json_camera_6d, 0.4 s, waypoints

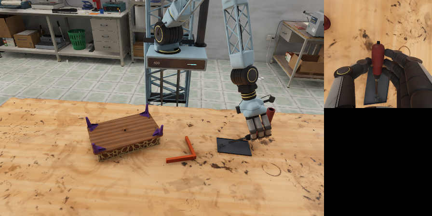R 432 113 976, 33 90 29, -5 33 -94, 28, tips 0 -28 176, 30 24 178, 0 24 178, -30 21 178. Camera 702, 2 -83 -56
{"arm": {"position": [0.432, 0.113, 0.976], "rotation": [0.943, -0.296, -0.153, -0.051, 0.327, -0.944], "gripper": 0.028, "thumb": [0.000, -0.028, 0.176], "index": [0.030, 0.024, 0.178], "middle": [0.000, 0.024, 0.178], "ring": [-0.030, 0.021, 0.178]}}

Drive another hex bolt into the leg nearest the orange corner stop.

{"arm": {"position": [0.412, 0.116, 0.980], "rotation": [0.943, -0.296, -0.153, -0.051, 0.327, -0.944], "gripper": 0.013, "thumb": [0.000, -0.006, 0.168], "index": [0.030, 0.012, 0.175], "middle": [0.000, 0.011, 0.173], "ring": [-0.030, 0.011, 0.174]}}
